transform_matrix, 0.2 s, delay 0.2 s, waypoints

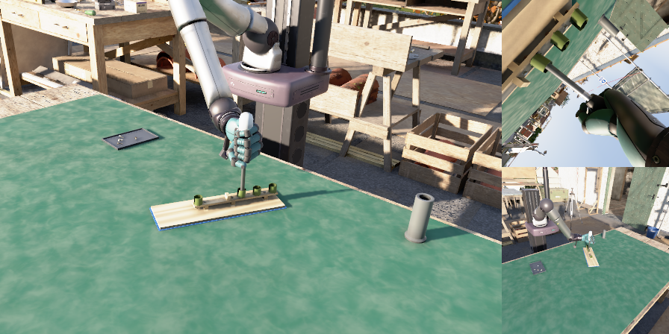R 556 317 151, 95 31 -2, -32 95 -5, 0, tips 35 65 102, 20 38 68, 6 37 68, -9 32 64, -22 31 61. Base. Camera 1290 920 604, -71 -54 -44, -62 78 5
matrix: 0.003 -0.315 0.949 0.556 -0.057 0.947 0.315 0.317 -0.998 -0.055 -0.015 0.151; gripper: 0.000; thumb: 0.035 0.065 0.102; index: 0.020 0.038 0.068; middle: 0.006 0.037 0.068; ring: -0.009 0.032 0.064; little: -0.022 0.031 0.061
base: 0.000 0.000 0.000

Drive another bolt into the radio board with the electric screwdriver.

matrix: -0.008 -0.310 0.951 0.560 -0.053 0.949 0.309 0.316 -0.999 -0.048 -0.024 0.152; thumb: 0.034 0.067 0.101; index: 0.021 0.046 0.056; middle: 0.005 0.045 0.057; ring: -0.011 0.042 0.056; little: -0.021 0.040 0.050
